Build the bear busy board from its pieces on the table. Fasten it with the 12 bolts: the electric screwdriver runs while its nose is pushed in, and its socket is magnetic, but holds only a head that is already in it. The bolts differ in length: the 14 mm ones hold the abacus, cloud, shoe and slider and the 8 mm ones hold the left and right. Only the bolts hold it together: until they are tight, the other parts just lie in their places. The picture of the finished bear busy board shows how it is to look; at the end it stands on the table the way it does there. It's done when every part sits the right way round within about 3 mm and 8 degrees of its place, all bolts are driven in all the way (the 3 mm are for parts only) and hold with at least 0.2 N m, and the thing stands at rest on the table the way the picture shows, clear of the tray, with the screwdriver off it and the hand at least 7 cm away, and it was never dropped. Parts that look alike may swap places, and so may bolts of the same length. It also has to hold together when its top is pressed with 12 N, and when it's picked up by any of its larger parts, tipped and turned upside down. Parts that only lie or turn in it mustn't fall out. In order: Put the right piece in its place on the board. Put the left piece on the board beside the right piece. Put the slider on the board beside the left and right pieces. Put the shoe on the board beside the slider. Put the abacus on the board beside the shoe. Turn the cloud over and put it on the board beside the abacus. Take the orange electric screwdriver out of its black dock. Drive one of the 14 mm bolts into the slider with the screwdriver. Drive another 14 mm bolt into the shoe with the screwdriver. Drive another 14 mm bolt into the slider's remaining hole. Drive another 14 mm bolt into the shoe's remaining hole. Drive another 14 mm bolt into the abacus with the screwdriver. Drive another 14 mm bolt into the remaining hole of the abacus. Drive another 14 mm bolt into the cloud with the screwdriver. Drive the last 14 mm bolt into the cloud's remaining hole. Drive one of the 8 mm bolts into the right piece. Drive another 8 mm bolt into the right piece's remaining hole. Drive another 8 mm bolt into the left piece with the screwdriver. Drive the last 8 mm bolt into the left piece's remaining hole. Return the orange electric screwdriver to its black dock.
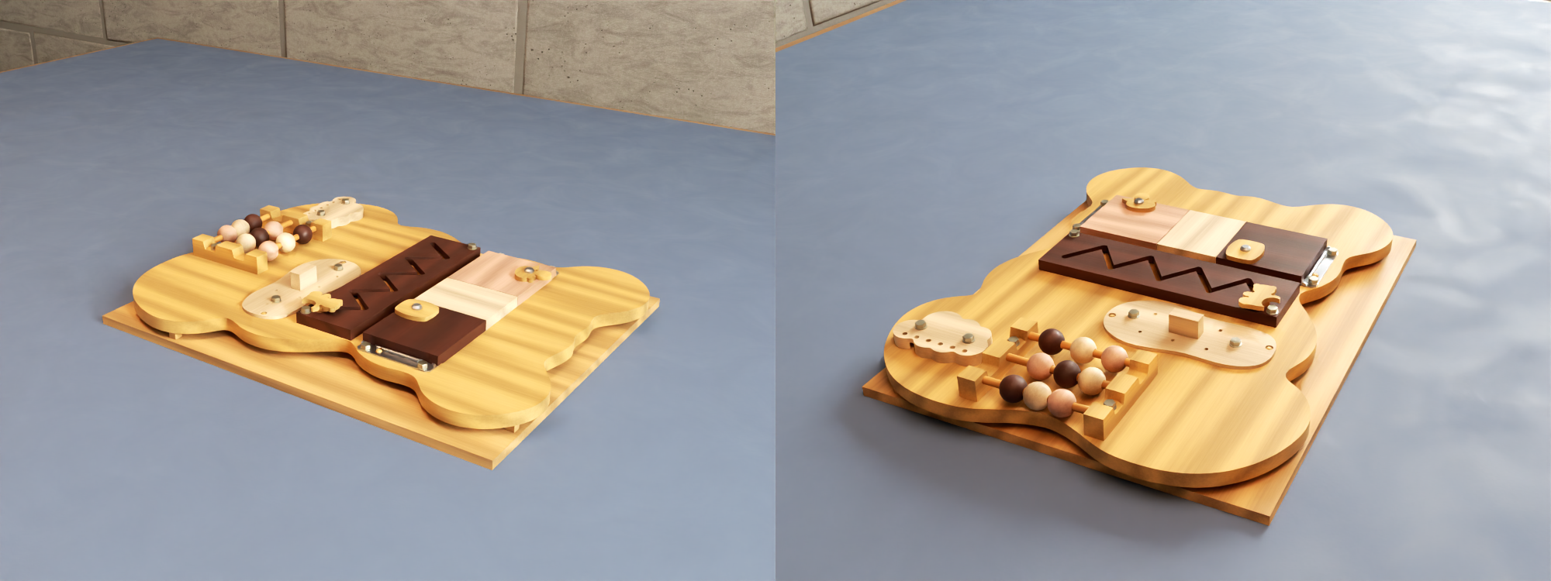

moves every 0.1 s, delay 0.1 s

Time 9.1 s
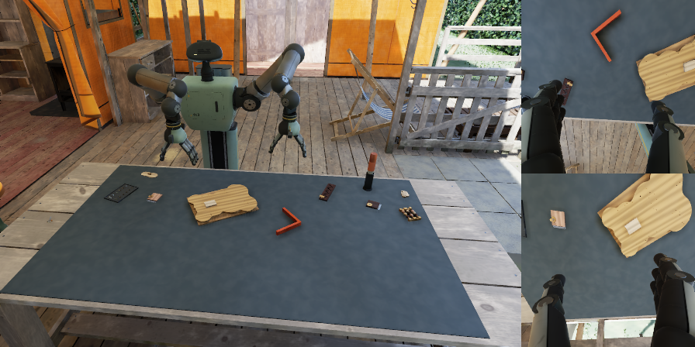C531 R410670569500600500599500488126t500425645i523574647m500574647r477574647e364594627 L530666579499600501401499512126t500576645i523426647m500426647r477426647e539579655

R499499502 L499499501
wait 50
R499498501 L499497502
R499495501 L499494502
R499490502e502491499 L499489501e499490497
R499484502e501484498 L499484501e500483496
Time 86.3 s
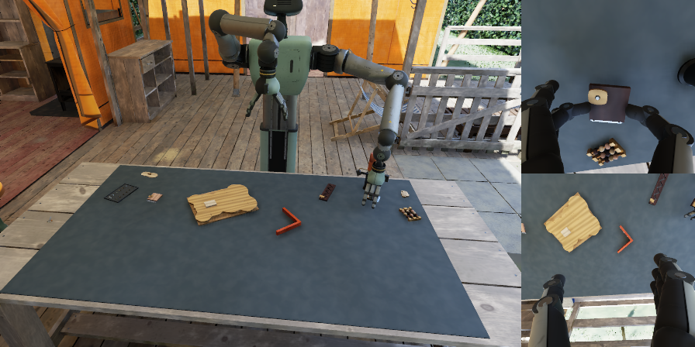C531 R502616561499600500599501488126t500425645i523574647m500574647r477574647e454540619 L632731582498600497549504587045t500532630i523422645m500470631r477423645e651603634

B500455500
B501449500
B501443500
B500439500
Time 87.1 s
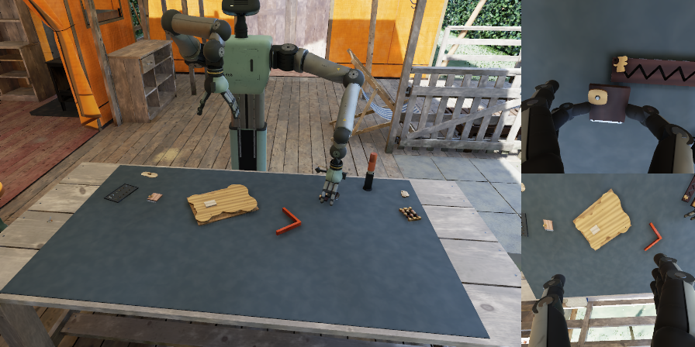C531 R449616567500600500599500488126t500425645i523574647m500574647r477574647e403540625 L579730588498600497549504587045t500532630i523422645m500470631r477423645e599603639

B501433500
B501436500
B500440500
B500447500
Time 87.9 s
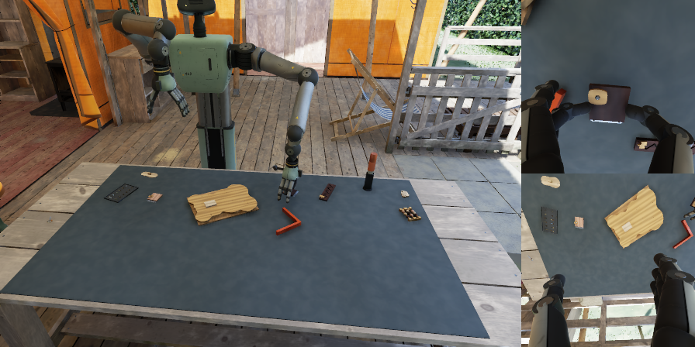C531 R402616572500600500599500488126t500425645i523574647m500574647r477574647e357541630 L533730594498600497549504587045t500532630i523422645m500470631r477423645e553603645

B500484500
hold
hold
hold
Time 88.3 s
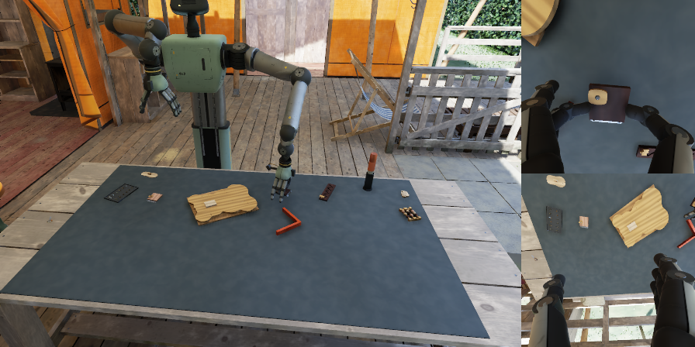C531 R398616572500600500599500488126t500425645i523574647m500574647r477574647e352541631 L528730594498600497549504587045t500532629i523422645m500470631r477423645e549603645

hold
hold
L497497501
hold
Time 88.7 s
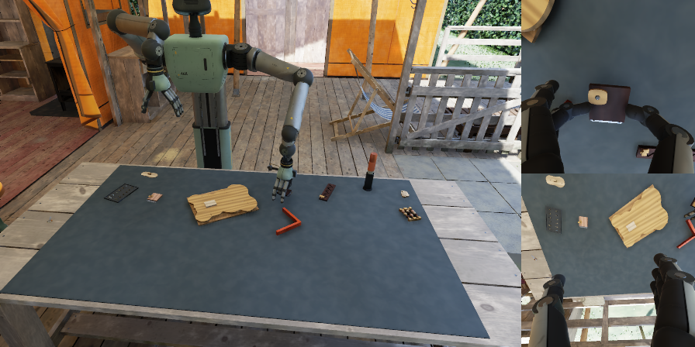C531 R399616572500600500599500488126t500425645i523574647m500574647r477574647e352541631 L529731594498600497549504587045t500532629i523422645m500470631r477423645e549603645

hold
hold
hold
hold
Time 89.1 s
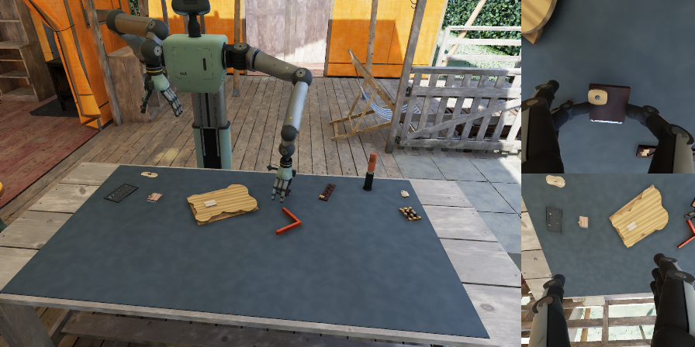C531 R399616572500600500599500488126t500425645i523574647m500574647r477574647e352541631 L529731594498600497549504587045t500532629i523422645m500470631r477423645e549603645

hold
hold
hold
hold
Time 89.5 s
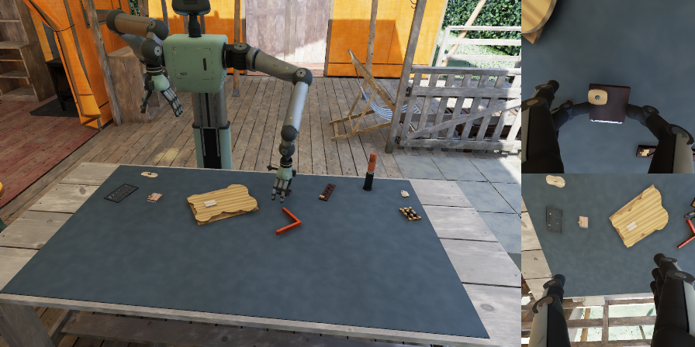C531 R399616572500600500599500488126t500425645i523574647m500574647r477574647e352541631 L529731594498600497549504587045t500532629i523422645m500470631r477423645e549603645

L498499501500501500500
L497499501500503500500
L495498501500505500500
L492498501500507499500
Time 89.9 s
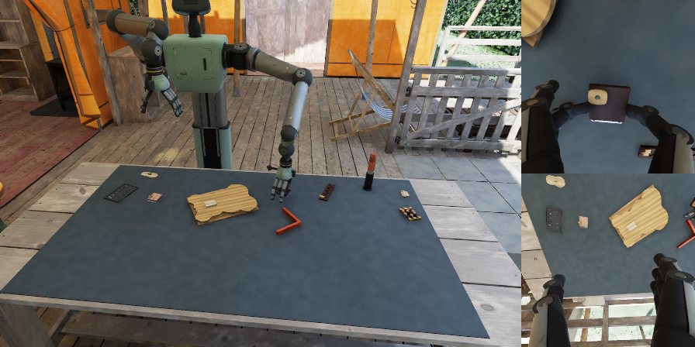C531 R399616572500600500599500488126t500425645i523574647m500574647r477574647e352541631 L528731594498600497552504585045t500532629i523422645m500470631r477423645e548603645

L490499501500509499500
L489499501500510500500
L487498501500513500500
L486498501499516499500
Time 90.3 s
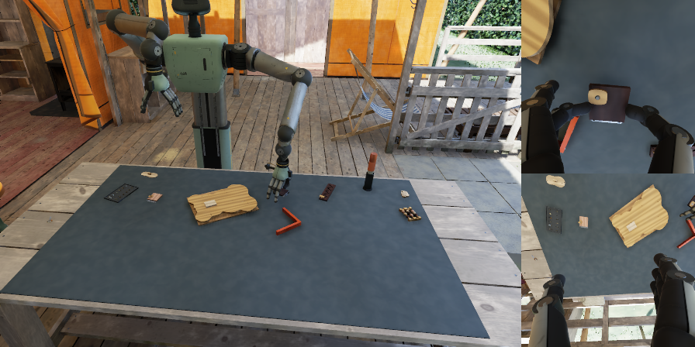C531 R399616572500600500599500488126t500425645i523574647m500574647r477574647e352541631 L523730594498600497565503576045t500532629i523422645m500470631r477423645e547603643

L485498501499518499500
L484497501500519499500
L483497500500519499500
L482497500500518499500
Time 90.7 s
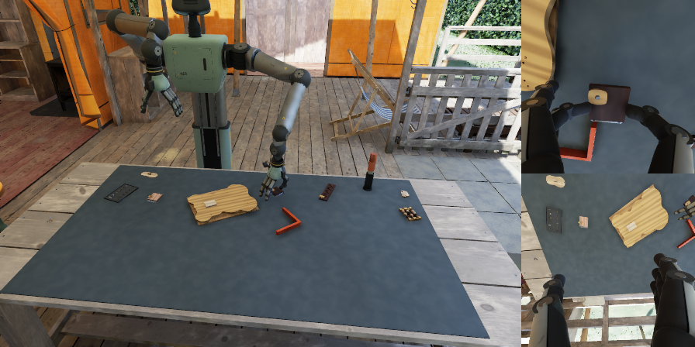C531 R399616572500600500599500488126t500425645i523574647m500574647r477574647e352541631 L517730594499600497584503554045t500532629i523422645m500470631r477423645e546603641

L482497500500518499500e491498487
L483497500500519499500
L483497500500518499500
L484497501500517499500
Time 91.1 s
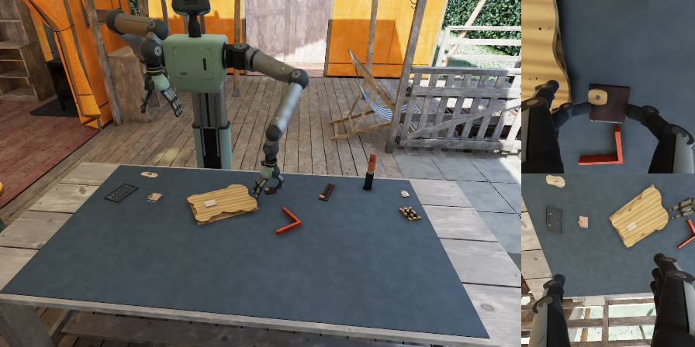C531 R399616572500600500599500488126t500425645i523574647m500574647r477574647e352540631 L509729593499600497596501528045t500532629i523422645m500470631r477423645e543603636

L485497500500518500500
L485497500500519500500
L483497500500519499500
L482497501500519499500
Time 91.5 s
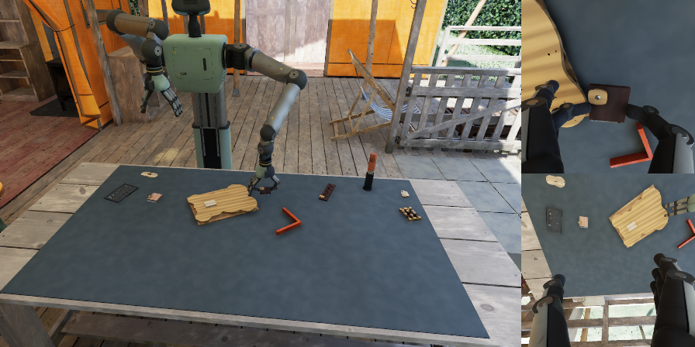C531 R399616572500600500599500488126t500425645i523574647m500574647r477574647e352540631 L503728593499600498600501500045t500532629i523422645m500470631r477423645e540602633

L483497501500518499500
L483498501500519499500e492504492
L484497501500519499500
L484497501501519499500
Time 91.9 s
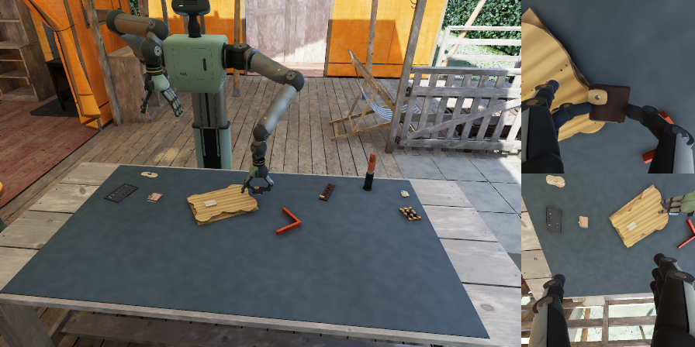C531 R399616572500600500599500488126t500425645i523574647m500574647r477574647e353541631 L496728593500600498596500471045t500532629i523422645m500470631r477423645e537603630

L483497500500518500500
L483498500500518500500
L484498500500518499500
L484498500500518499500
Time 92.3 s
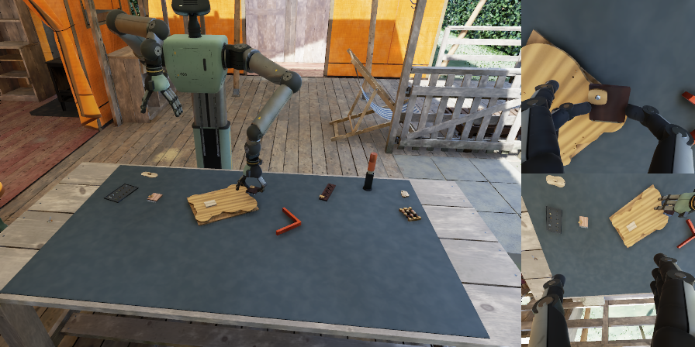C531 R399616572500600500599500488126t500425645i523574647m500574647r477574647e353541631 L488727593500600498584499445045t500532629i523422645m500470631r477423645e533603626

L483498501500518499500
L482497501500518500500
L483497500500518500500
L484497500501519499500
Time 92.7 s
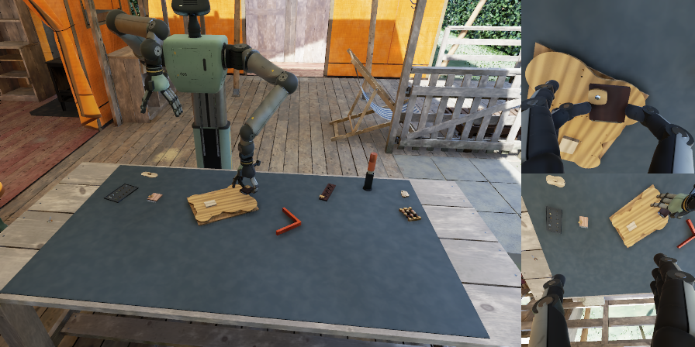C531 R399616572500600500599500488126t500425645i523574647m500574647r477574647e353541631 L481726593500600498565499424045t500532629i523422645m500470631r477423645e528603622

L484497501501519499500e489504493
L483497501500519500500
L483498501500519500500
L483498501500519499500
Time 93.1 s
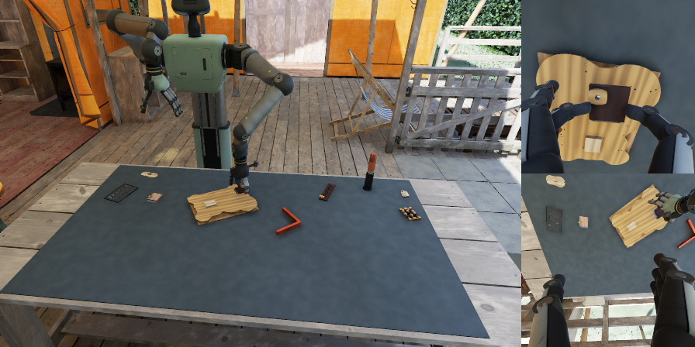C531 R399616572500600500599500488126t500425645i523574647m500574647r477574647e353540631 L474726593500600499540499408045t500532629i523422645m500470631r477423645e523603619

L484497501500518499500
L483497501500517500500
L483497501500517500500
L483498501500518500500
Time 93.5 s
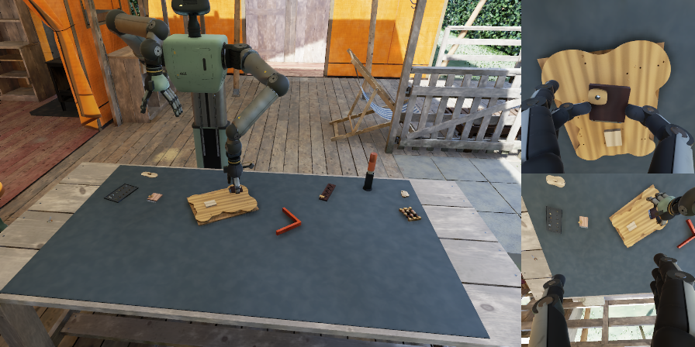C531 R399616572500600500599500488126t500425645i523574647m500574647r477574647e353540631 L467725593501600499514499401045t500532629i523422645m500470631r477423645e518603615

L483499500501519499500e485504493
L483499499501519499500
L482498500500519500500
L483497501500519500500
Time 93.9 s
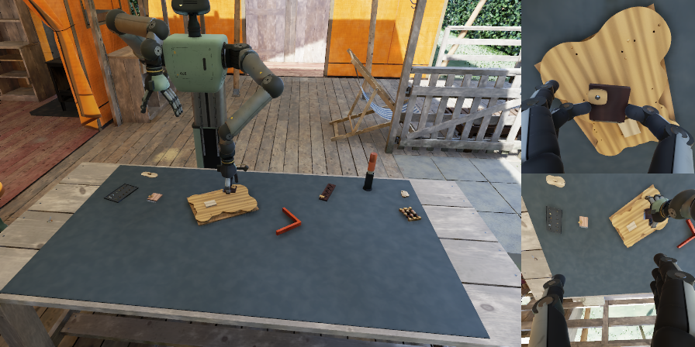C531 R399616572500600500599500488126t500425645i523574647m500574647r477574647e352540631 L460725592501600500485500401045t500532629i523422645m500470631r477423645e511603612

L484496501500519499500
L484496501500519499500
L483497501501518500500
L483497501501518500500
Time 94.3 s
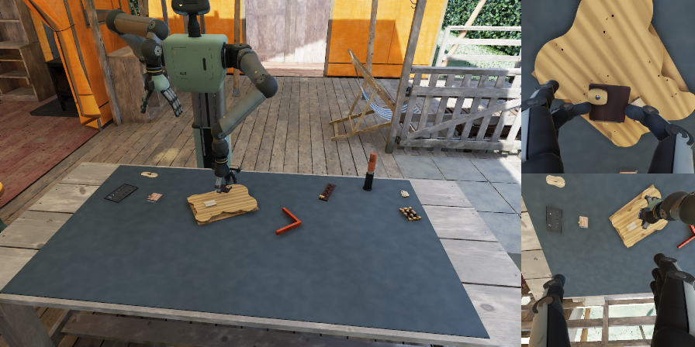C531 R399616572500600500599500488126t500425645i523574647m500574647r477574647e352540631 L453724592502600500457501410045t500532629i523422645m500470631r477423645e505602609

L484497501500518500500
L485498501500517500500
L484498500500518500500e487506497
L483498500500519500500
